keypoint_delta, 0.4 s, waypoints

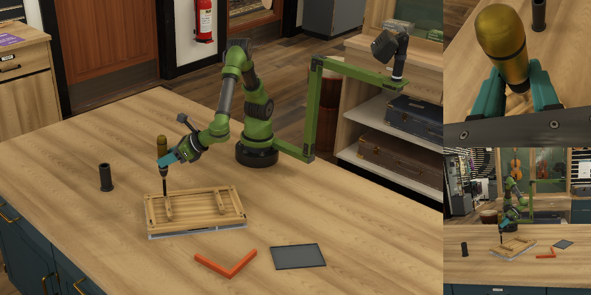R -177 849 1398, -79 57 22, 27 0 96, 31. Camera 1051, 0 50 87, 100 0 0

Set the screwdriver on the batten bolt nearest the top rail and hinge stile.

R506501494508500531491501471
